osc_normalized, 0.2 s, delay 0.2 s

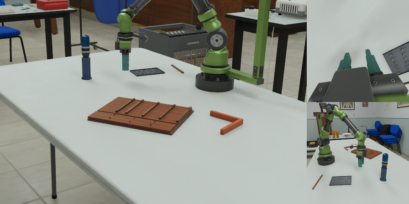R 292 -273 72, 0 0 -100, -55 -83 0, 41. Camera 1341 1396 598, -55 -76 -33, -81 58 2

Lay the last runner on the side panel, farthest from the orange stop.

[-0.233, -0.092, -0.013, 0.001, -0.005, -0.224, 0.07]
